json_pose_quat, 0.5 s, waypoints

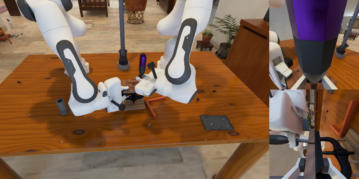R 476 11 133, -40 92 0, 0 0 -100, 34. L 440 84 202, -64 -77 -3, -77 64 5, 11. Camera 1118 3 669, -78 6 -63, 7 100 1
{"right": {"position": [0.476, 0.011, 0.133], "rotation": [0.692, -0.693, -0.144, 0.144], "gripper": 0.034}, "left": {"position": [0.440, 0.084, 0.202], "rotation": [0.637, 0.320, -0.644, 0.279], "gripper": 0.011}}

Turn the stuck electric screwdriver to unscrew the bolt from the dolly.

{"right": {"position": [0.476, 0.010, 0.134], "rotation": [0.692, -0.692, -0.144, 0.146], "gripper": 0.000}, "left": {"position": [0.441, 0.088, 0.203], "rotation": [0.574, 0.435, -0.578, 0.383], "gripper": 0.000}}
